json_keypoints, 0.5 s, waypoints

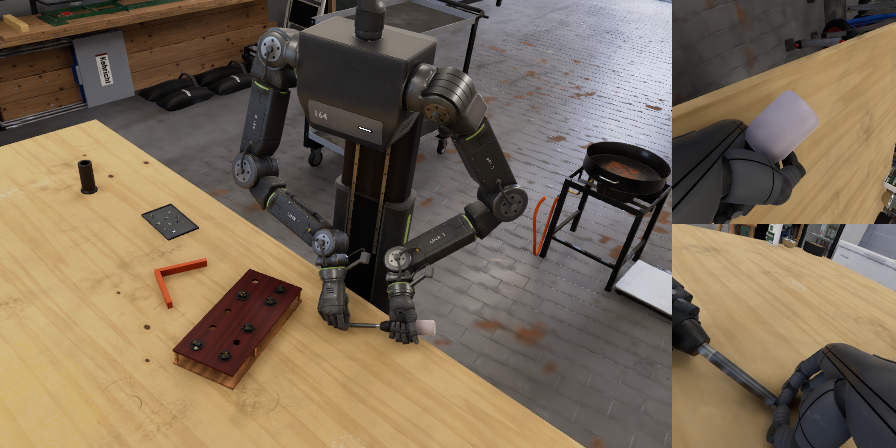R 310 152 757, -10 36 -93, 96 27 0, 0, tips 15 33 90, 17 44 91, 6 37 54, -8 36 49, -18 35 44. L 323 306 811, 95 30 12, 2 -41 91, 0, tips 30 -53 86, 17 -30 59, 5 -29 59, -8 -25 56, -18 -24 54. Base. Camera 1280 594 1787, -73 -37 -57, -50 86 8
{"right": {"points": [321.8, 109.3, 868.4, 299.9, 149.8, 757.1, 319.2, 155.2, 757.0], "thumb": [14.7, 33.1, 89.7], "index": [16.7, 43.5, 91.1], "middle": [5.8, 37.1, 54.5], "ring": [-8.2, 35.7, 48.6], "little": [-18.0, 34.7, 44.0]}, "left": {"points": [209.4, 270.5, 797.4, 323.1, 302.3, 820.6, 322.8, 310.5, 802.4], "thumb": [30.1, -53.3, 86.1], "index": [16.7, -30.1, 59.2], "middle": [4.7, -28.7, 58.9], "ring": [-7.6, -25.5, 55.7], "little": [-18.0, -24.3, 53.9]}, "base": [0.0, 0.0, 0.000]}

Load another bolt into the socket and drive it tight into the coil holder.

{"right": {"points": [321.3, 109.5, 866.4, 299.2, 150.0, 755.2, 318.4, 155.3, 755.1], "thumb": [15.7, 37.1, 87.7], "index": [16.9, 40.5, 90.2], "middle": [5.8, 37.0, 54.9], "ring": [-8.3, 35.8, 48.5], "little": [-17.8, 34.7, 44.0]}, "left": {"points": [211.1, 263.6, 796.7, 324.7, 295.9, 819.9, 324.4, 304.2, 801.7], "thumb": [29.2, -54.9, 85.1], "index": [17.7, -39.1, 46.2], "middle": [4.4, -36.9, 48.1], "ring": [-8.8, -35.3, 44.5], "little": [-18.9, -32.4, 38.0]}, "base": [0.0, 0.1, 0.000]}
